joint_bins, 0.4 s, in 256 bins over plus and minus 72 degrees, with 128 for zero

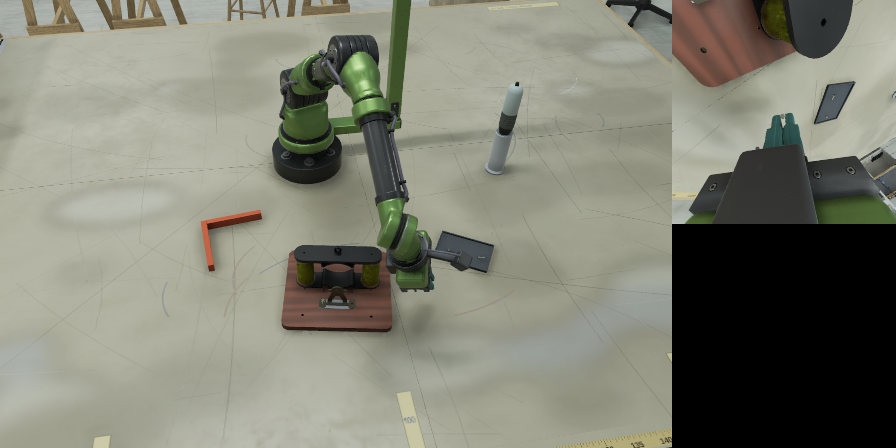R joints -16 47 -11 76 8 86 77, 465 167 833, -22 37 -90, -91 25 32, 6. Camera 1078 -95 1652, -69 11 -72, 15 99 0

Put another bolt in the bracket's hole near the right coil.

118 121 107 140 125 112 166 0
